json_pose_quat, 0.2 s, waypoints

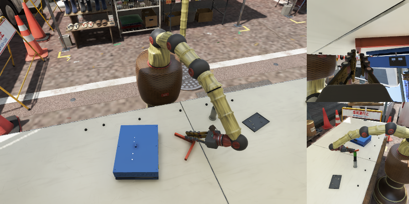R 633 31 43, -62 -65 -45, 72 -69 0, 11. Base. Camera 1221 -276 961, -70 13 -70, 22 98 -4
{"arm": {"position": [0.633, 0.031, 0.043], "rotation": [0.208, 0.782, 0.334, -0.483], "gripper": 0.011}, "base": [0.000, 0.000, 0.000]}

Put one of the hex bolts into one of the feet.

{"arm": {"position": [0.631, 0.029, 0.041], "rotation": [0.217, 0.771, 0.332, -0.498]}}
